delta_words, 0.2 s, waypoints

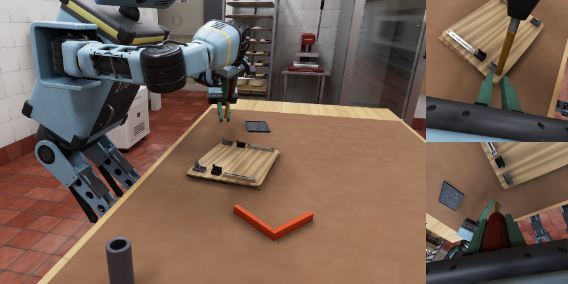R 57 216 1081, -5 91 41, -63 29 -72, 31. L 49 326 1144, 8 72 -69, -99 0 -12, 16. Base. Camera 426, 1 35 94, 100 -2 0

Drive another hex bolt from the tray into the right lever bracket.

R right 2 up 5 near 3 tipnear 1 ccw 1 tipright 1 close 30 L up 7 away 6 tipaway 0 B500500500
